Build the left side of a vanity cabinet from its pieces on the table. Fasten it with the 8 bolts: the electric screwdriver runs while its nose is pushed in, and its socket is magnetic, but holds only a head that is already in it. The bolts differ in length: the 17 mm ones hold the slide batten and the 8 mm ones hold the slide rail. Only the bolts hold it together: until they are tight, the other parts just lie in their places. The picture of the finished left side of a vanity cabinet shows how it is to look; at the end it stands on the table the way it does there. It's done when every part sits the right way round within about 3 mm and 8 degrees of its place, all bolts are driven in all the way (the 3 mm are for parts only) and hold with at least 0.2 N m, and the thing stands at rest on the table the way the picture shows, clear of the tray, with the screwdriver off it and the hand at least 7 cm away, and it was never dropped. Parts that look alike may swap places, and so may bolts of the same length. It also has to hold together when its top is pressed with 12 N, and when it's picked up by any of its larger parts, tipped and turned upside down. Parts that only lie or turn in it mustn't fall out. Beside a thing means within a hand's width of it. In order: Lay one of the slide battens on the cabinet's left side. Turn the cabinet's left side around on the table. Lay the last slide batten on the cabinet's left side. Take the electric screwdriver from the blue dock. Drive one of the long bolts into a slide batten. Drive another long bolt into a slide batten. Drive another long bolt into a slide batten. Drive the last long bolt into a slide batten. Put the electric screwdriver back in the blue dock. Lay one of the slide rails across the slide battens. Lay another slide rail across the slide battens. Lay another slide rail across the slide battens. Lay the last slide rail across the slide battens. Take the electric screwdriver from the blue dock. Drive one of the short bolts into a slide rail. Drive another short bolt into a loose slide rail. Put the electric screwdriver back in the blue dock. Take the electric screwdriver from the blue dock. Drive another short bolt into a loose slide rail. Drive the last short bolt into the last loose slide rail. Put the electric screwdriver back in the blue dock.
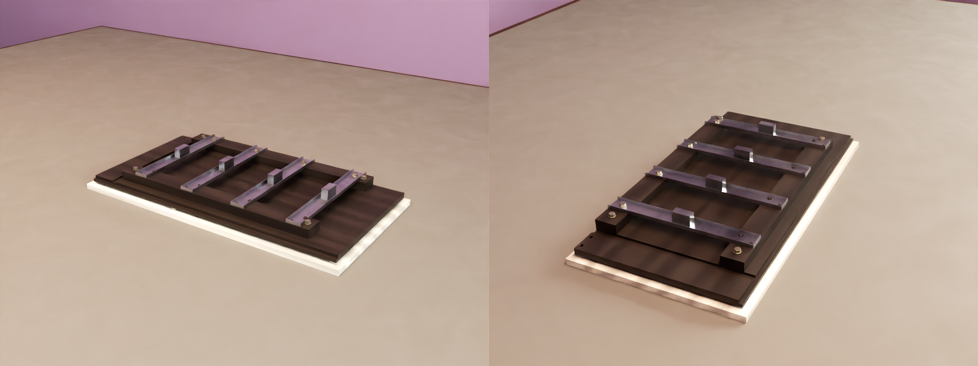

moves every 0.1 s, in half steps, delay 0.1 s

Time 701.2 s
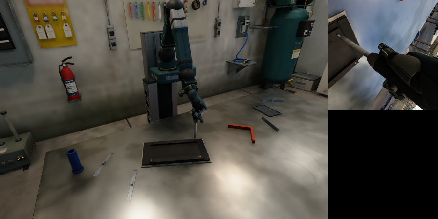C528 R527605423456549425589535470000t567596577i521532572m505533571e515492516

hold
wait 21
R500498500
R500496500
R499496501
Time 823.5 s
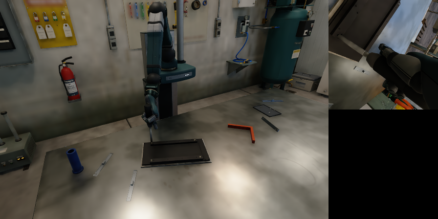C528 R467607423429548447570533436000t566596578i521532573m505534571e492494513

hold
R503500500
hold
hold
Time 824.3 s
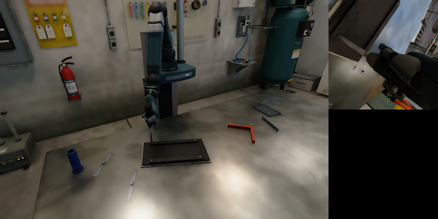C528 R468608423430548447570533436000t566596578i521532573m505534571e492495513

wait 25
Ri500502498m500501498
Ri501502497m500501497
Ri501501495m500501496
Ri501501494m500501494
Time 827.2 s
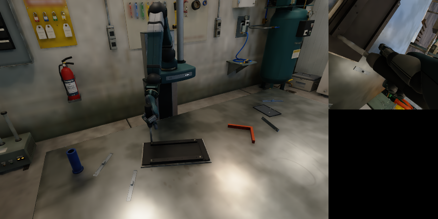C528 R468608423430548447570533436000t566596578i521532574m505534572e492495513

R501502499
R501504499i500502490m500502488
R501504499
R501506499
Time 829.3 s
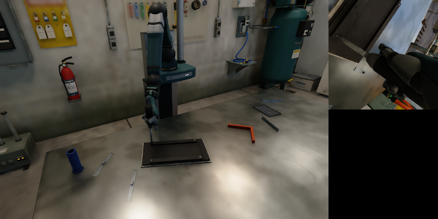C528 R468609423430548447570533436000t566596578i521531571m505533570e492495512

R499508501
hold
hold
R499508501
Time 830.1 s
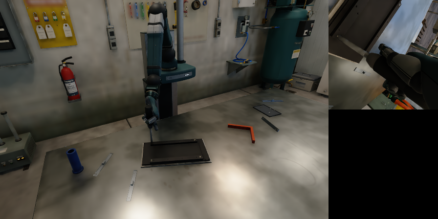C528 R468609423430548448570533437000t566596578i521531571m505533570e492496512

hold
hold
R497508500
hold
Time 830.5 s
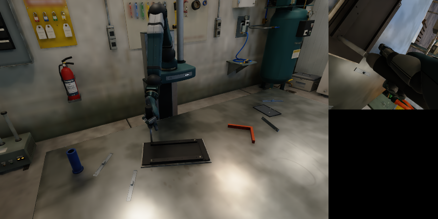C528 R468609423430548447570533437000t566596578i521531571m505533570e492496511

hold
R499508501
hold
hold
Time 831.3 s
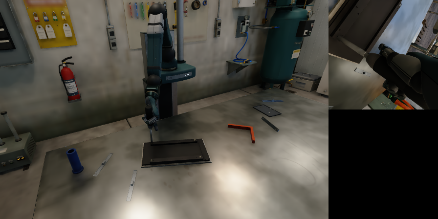C528 R468609423430548447570533437000t566596578i521531571m504533570e492496511

hold
R497508503
R497508503
hold
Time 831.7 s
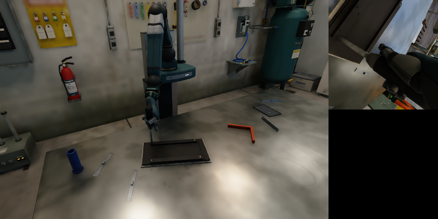C528 R468610423430548448570533437000t566596578i521531571m504533570e492496511

hold
R499510501
hold
hold
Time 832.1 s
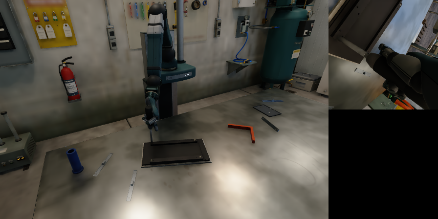C528 R468610423430548447570533437000t566596578i521531571m504533570e492496511

hold
hold
hold
hold
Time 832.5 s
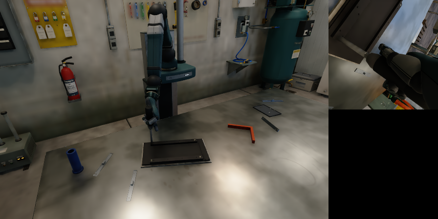C528 R468610423430548447570533437000t566596578i521531571m504533570e492496511

hold
hold
hold
hold
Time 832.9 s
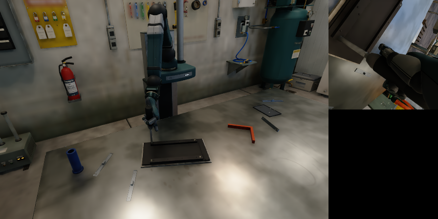C528 R468610423430548447570533437000t566596578i521531571m504533570e492496511

hold
R499510501
hold
hold
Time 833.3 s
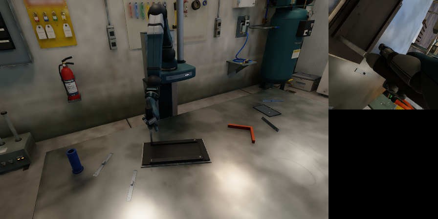C528 R468610423430548447570533437000t566596578i521531571m504533570e492497511

hold
hold
hold
hold
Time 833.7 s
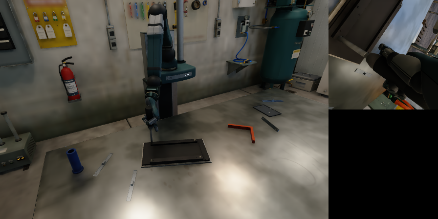C528 R468610423430548447570533437000t566596578i521531571m504533570e492497511

hold
hold
hold
hold
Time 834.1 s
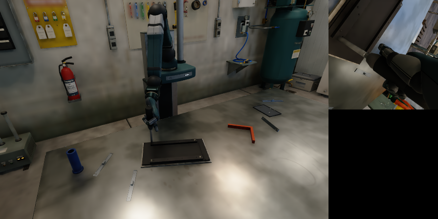C528 R469610423430548447570533437000t566596578i521531571m504533570e492497511

hold
hold
hold
hold
R500504503500500500500
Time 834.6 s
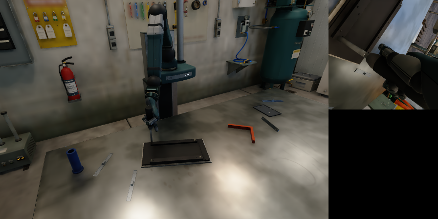C528 R468610423430548447570533436000t566596578i521531571m504533570e492497511

R501502501
R503500500
R503498500501500499500
hold
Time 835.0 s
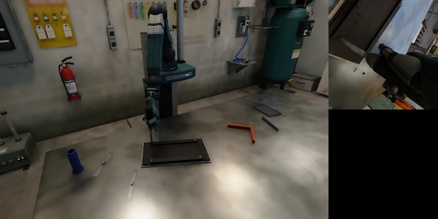C528 R469610422430548447570533437000t566596578i521531571m504533570e492496511

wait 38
R503500500m501503491
R503498500i500502493m501502492
R506498500501498501500
R511496498503494506500m501502493
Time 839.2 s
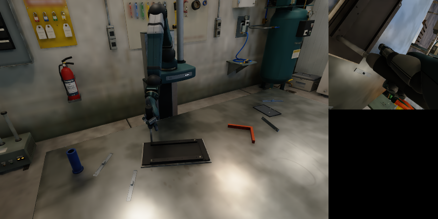C528 R468609422430548447570533437000t566596578i521531572m505533571e492496511

R521496494504486510500i501502493
R530496488507480516500
R539498489508476520500i500502494
R543500490508474520500
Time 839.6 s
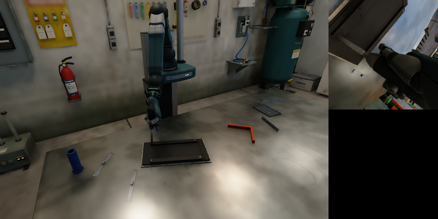C528 R473609421431543441573542446000t566596578i522531572m505533571e494496511

R544502492508472523500
R544504494508472523500
R542506499508472523500
R540506501506472521500
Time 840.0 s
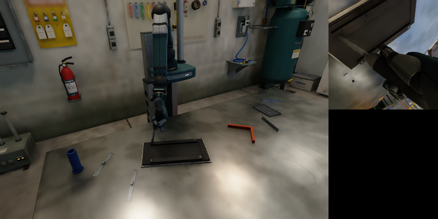C528 R482610418438534429573559465000t566596578i521531572m505533571e498497510

R541506506506472521500
R539508507505472523500
R536508510506474521500
R534510513505476520500
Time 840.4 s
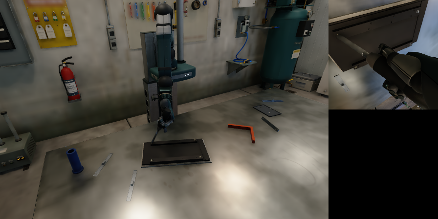C528 R490611419447527420568571480000t566596578i521531572m505534571e501497509

R527510511504480516500
R520508506504486510500
R511500503503492506500
R507496502
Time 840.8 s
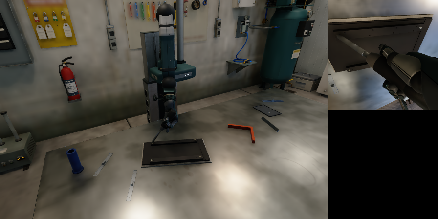C528 R495613421455524414562578489000t566596578i521531572m505534571e503497509

R506490500
R506486500
R506480500503498500500
R507478502
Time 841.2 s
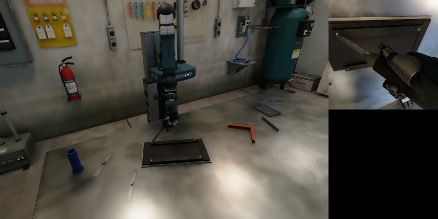C528 R496610421456524414561579491000t566596578i521531572m505534571e503496511

R506482500m500502493
hold
hold
hold
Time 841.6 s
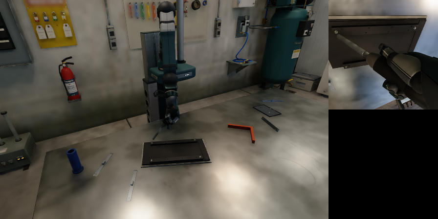C528 R497608421456525414561579491000t566596578i521531572m505534571e503494512

hold
R501500501500500500500
hold
hold
R500498500
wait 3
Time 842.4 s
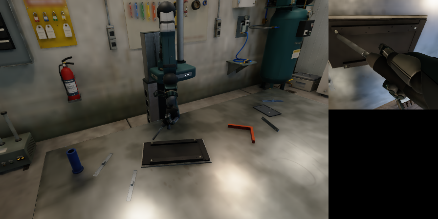C528 R497608421456524414561579491000t566596578i521531572m505534571e503495512

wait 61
R501498501
R503480500
R503454500
R503424500
R499404499
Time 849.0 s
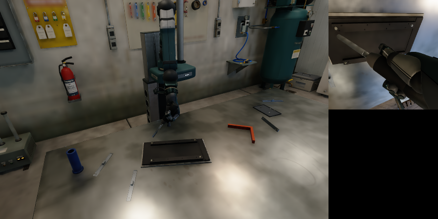C528 R497597421456524413561578491000t566596578i521531572m505534571e503490518

R477410484499508496500
R447430464499518490500
R423458449498526486500
R409478446496530484500
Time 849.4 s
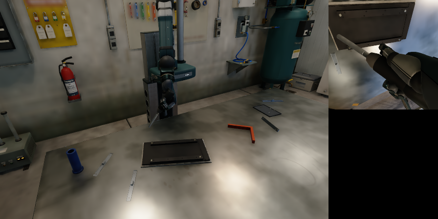C528 R485584413446526420565574481000t566596578i521531572m505534571e501486524

R403486448495532483500
R400486451495532483500
R397490454493532484500
R395494458493530484500
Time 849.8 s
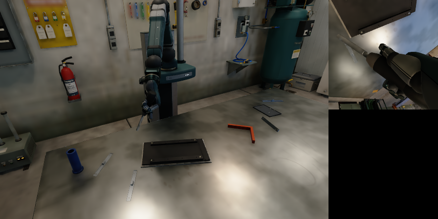C528 R467582405434530431567566465000t566596578i521531572m505534571e494491517

R392496464493530484500
R392494469492530483500
R389494475491532484500
R388494479491530484500
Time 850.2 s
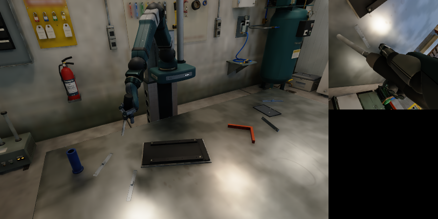C528 R441581398423535446564554445000t566596578i521531572m505534571e486497512

R389496483491530484500
R391498489491530484500
R393498493489528485500
R391498498489528485500
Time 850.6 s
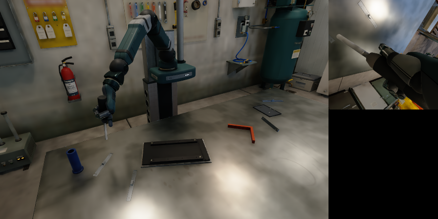C528 R421581396418540459557544431000t566596578i521531572m505534571e477504508

R395498499489528485500
R404498502489526485500
R422500501490520490500
R443500501493514493500
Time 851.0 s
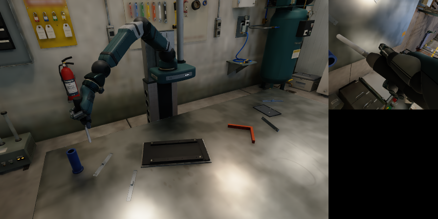C528 R400582397416546471547533418000t566596578i521531572m505534571e468512506

R469498499496508496500
R490498501
hold
hold
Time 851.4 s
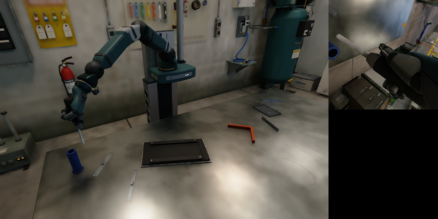C528 R396582397416547473544531416000t566596578i521531572m505534571e466514506

hold
R501498499499500499500
hold
hold
hold
hold
hold
hold
R501498501
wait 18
R492498497
R472500491500502500500
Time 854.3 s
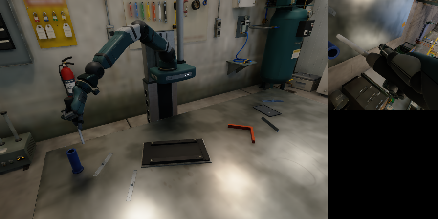C528 R396582397416546473544530416000t566596578i521531572m505534571e466514505

R452502484499506499500
R438504481499506499500
R444510484500506500500
R469520490
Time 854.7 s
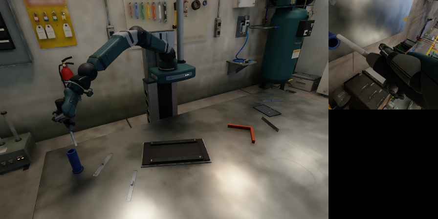C528 R385583394415547476541530414000t566596578i521531572m505534571e461526502

R490522495
hold
hold
hold
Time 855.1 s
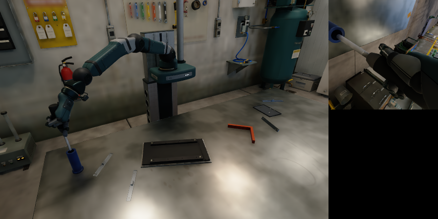C528 R382586393415546476540530414000t566596578i521531572m505534571e460529501

hold
hold
R503502500
R503506500
R503510500
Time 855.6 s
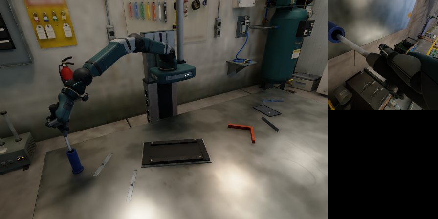C528 R383587393414546476540530414000t566596578i521531572m505534571e460529501

R503512500
R503512500
R503510500
R503508500
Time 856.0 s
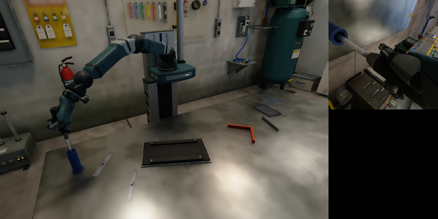C528 R383590393415546476540530414000t566596578i521531572m505534571e460530501

hold
hold
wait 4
R501504501
R503520500500500497500
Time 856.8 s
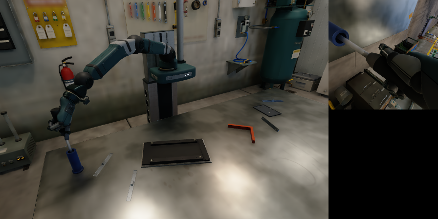C528 R383590393415546476540530414000t566596578i521531572m505534571e459531501

R503538500
R501548499
R500548500
R503550503
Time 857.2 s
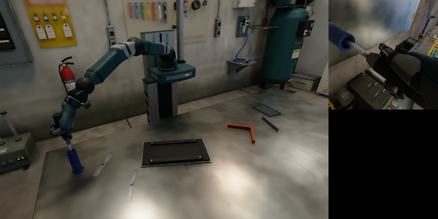C528 R382600393415547477540530414000t566596578i521531572m505534571e459536499

R506548503
R504540502
R501528499
R501522499
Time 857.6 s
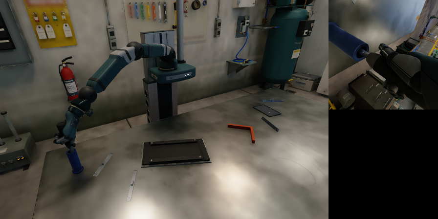C528 R383609393415547477540530413000t566596578i521531572m505534571e458540499

R503518500
R503514500
R501510501
hold
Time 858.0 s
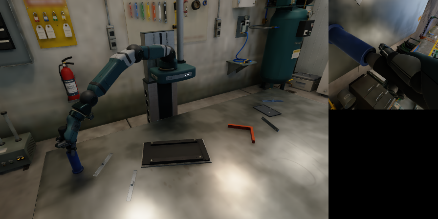C528 R383612393415547477540530413000t566596578i521531572m505534571e458543498

hold
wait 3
R501500499500500500500i501502497m501503497
Ri501513515m500512517
Ri501535527m500534535
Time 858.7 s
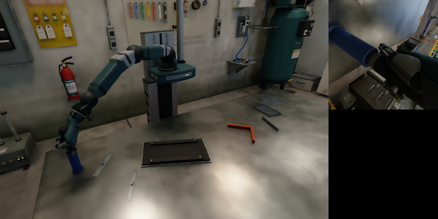C528 R382612393415546477540530413000t566596578i521532573m505534572e458543498

Ri501543528m500546536
R503498500t498500502i502538518m500536522
Ri501519507m500519507
Ri501509502m500509501
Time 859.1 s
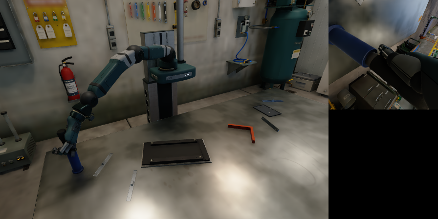C528 R383612393415547477540530414000t564596580i523576604m505578610e458543498

Ri500503500
hold
hold
hold
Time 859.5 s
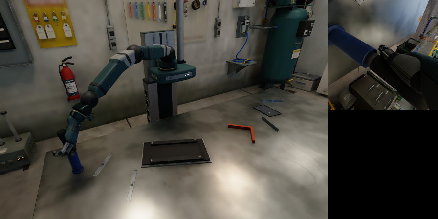C528 R383612393415547477540530414000t564596580i523581605m505584611e458543498

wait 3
Rt501500500
R511500498500498500500
R527500494500496500500
R540498487504492502500
R543496482508488503500
R548498475514484506500
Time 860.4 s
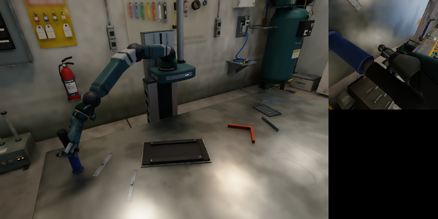C528 R389612391415546474543532416000t565596580i523581605m505584611e461540497

R553498472515480508500
R567498487514482506500
R573494505507486504500
R567494514503490500500
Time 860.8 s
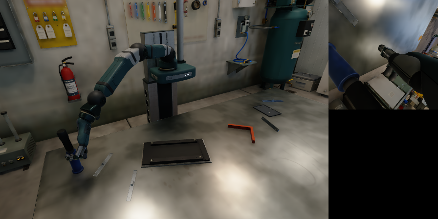C528 R401612387417545468552542425000t565596580i523581605m505584611e466535496

R551498510501494499500
R528502504
hold
R501498501500500500500
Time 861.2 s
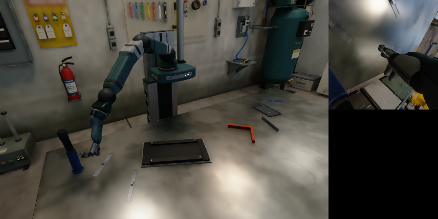C528 R410611389418545465554542428000t565596580i523581605m505584611e469530496

hold
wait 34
Rt501499500i500500501
Rt509485509i498504509m500492498
Rt509455529i496513518m500480492
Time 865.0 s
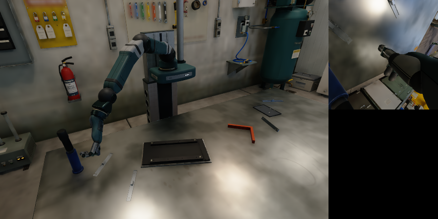C528 R410611389418545465554542428000t565595580i523581606m505584611e469530496

Rt488425542i494521517m500468479
Rt447409535i494516510m501469470
Rt447433519
Rt459461502i498503499
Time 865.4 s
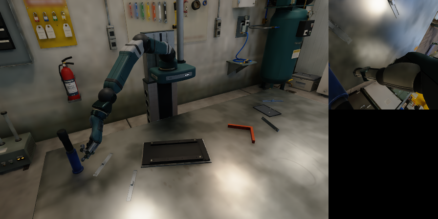C528 R410611389418545465554542428057t534504626i516603625m505547582e469530496

Rt483484496m501498494
Rt492493498m500498495
Rt496497499
Rm500499498
